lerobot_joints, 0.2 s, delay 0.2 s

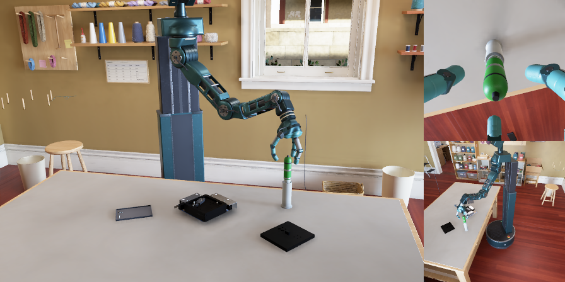R joints -36 44 70 -15 -77 -158, 565 318 982, -1 0 -100, -98 -22 1, 79, tips 0 -47 153, 42 24 153, -42 24 153. Torso joints 726. Base. Camera 1959 -369 1548, -92 24 -30, 26 96 -3
{"j1.pos": -35.9, "j2.pos": 43.9, "j3.pos": 70.1, "j4.pos": -14.9, "j5.pos": -77.2, "j6.pos": -158.5, "grip.pos": 54, "thumb_x.pos": 0.0, "thumb_y.pos": -47.1, "thumb_z.pos": 152.7, "index_x.pos": 42.0, "index_y.pos": 24.3, "index_z.pos": 152.6, "middle_x.pos": -42.0, "middle_y.pos": 24.2, "middle_z.pos": 152.8, "t1.pos": 726.1, "forward.pos": 0.0, "left.pos": 0.0, "turn_left.pos": 0.0}

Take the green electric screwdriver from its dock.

{"j1.pos": -36.0, "j2.pos": 41.0, "j3.pos": 61.0, "j4.pos": -16.1, "j5.pos": -65.2, "j6.pos": -154.7, "grip.pos": 51, "thumb_x.pos": 0.0, "thumb_y.pos": -46.3, "thumb_z.pos": 152.5, "index_x.pos": 39.6, "index_y.pos": 23.4, "index_z.pos": 152.5, "middle_x.pos": -39.5, "middle_y.pos": 23.4, "middle_z.pos": 152.6, "t1.pos": 726.1, "forward.pos": 0.0, "left.pos": 0.0, "turn_left.pos": 0.0}
